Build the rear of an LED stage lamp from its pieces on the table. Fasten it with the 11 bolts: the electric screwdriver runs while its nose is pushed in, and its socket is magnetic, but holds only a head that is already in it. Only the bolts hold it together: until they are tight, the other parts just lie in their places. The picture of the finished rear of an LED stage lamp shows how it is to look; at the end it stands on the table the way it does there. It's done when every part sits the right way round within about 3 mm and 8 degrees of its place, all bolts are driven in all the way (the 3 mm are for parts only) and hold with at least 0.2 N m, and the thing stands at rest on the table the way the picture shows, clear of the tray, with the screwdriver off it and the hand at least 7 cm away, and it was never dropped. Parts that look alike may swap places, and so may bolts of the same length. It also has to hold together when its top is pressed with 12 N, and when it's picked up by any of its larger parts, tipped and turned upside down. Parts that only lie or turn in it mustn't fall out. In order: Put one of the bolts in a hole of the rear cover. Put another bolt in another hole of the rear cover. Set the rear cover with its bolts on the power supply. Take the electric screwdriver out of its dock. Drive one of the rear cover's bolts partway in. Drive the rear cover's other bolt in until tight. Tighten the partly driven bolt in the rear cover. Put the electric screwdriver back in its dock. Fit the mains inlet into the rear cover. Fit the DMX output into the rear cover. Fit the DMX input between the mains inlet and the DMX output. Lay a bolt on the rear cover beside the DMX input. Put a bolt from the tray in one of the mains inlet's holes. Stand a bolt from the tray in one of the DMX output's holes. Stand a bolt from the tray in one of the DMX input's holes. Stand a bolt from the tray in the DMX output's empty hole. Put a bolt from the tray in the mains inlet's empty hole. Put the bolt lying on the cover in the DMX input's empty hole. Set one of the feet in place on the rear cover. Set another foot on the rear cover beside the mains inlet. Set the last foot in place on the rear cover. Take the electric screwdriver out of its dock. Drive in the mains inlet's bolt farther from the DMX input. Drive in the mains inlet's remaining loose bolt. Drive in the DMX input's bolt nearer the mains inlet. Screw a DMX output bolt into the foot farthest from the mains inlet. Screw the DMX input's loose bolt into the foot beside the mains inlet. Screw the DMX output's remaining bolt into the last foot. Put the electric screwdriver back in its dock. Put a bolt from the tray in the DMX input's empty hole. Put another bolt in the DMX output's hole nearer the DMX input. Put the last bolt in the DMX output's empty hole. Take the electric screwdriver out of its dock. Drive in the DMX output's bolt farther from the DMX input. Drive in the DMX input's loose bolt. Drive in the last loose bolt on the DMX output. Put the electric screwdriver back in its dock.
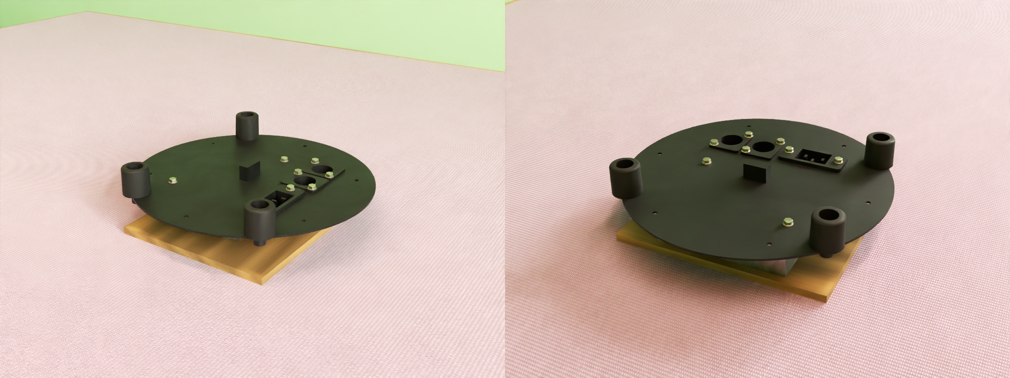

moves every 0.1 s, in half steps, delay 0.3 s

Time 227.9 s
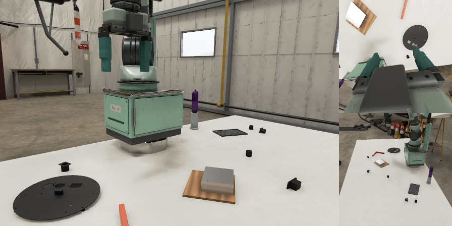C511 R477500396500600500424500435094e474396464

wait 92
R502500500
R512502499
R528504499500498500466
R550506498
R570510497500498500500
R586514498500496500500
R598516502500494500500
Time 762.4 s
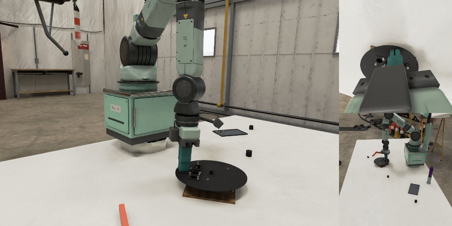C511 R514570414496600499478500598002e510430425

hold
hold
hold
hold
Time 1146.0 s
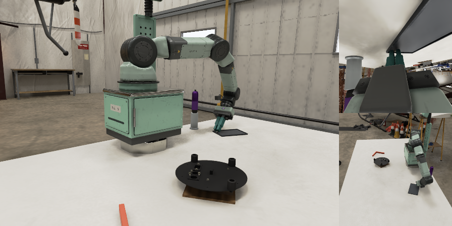C511 R565576552459577450577499436006e554475532

R500488502504516506500
R502492500506522508500
R502496502508528510500
R502496502509534512500
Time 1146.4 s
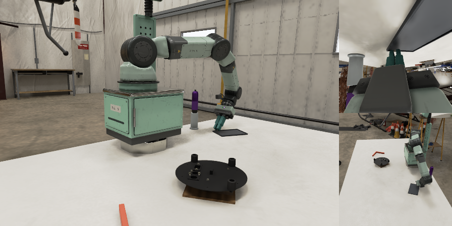C511 R565574552454576455572503431006e555475530

R502498502509536512500
R502500502507536512500
R502500502506534510500
R502498502504536508500
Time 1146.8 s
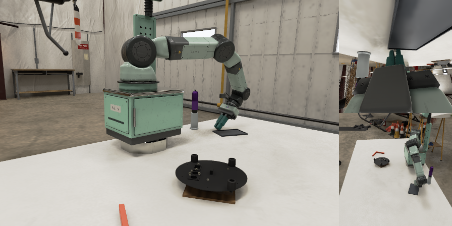C511 R565573552439575472553512416006e558477522

R502498502504536508500
R502500502502536508500
R502500502502536506500
R500500504500536504500
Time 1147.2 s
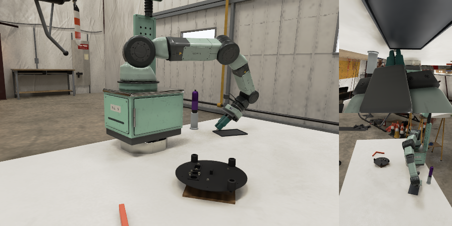C511 R565573553430571492529518406006e561479514

R502498502500536504500
R502498502500538504500
R502498502500538504500
R502500502498536504500
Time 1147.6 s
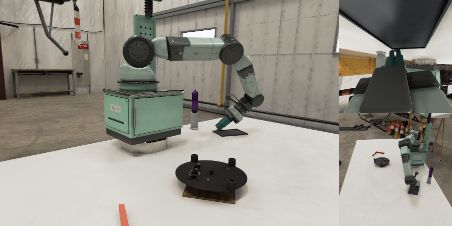C511 R566573553428568511503519402006e563478506

R502500502496536504500
R502500502496536502500
R502500502496538502500
R502500502496538502500
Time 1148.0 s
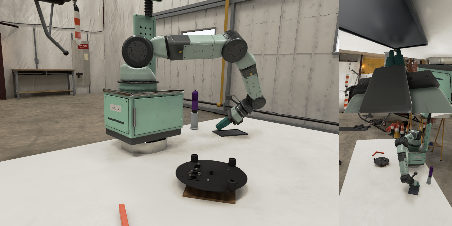C511 R566573554433567532472517406006e564475497

R502500502494538502500
R502498502494538502500
R502498502492538502500
R502500500492538502500
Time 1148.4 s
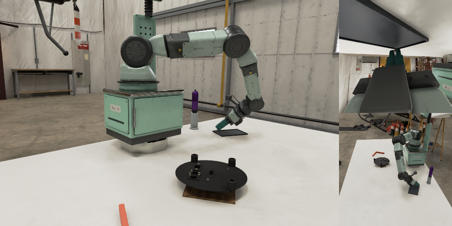C511 R566573554442567546449514415006e564471490

R502500502492536500500
R502500502492538500500
R500500502490538502500
R502500500490536502500
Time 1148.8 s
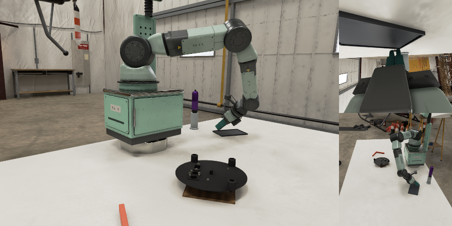C511 R567573555455569557427509432006e563466484

R502500502490536502500
R502502502490536500500
R500504502490532500500
R500506502492524502500
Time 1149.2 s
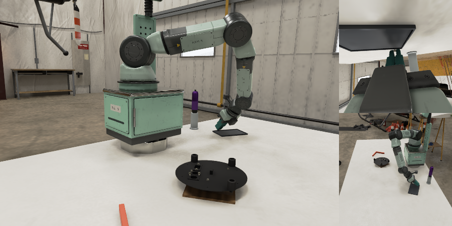C511 R567573555471573562411503454006e561462479

R502506502494518502500
R500506500496510500500
R500506500
R500504500500502500500
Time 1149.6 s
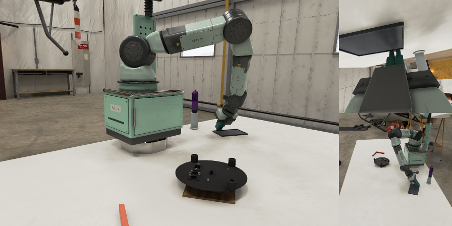C511 R567574555482576562404500472006e561461478

hold
R500500500
hold
hold
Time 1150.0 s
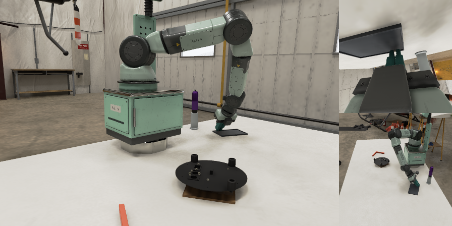C511 R567575555484577562403500474006e561461477

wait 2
R500502500
R500504500
R500504500
R500504500
R500504500
R500504500
hold
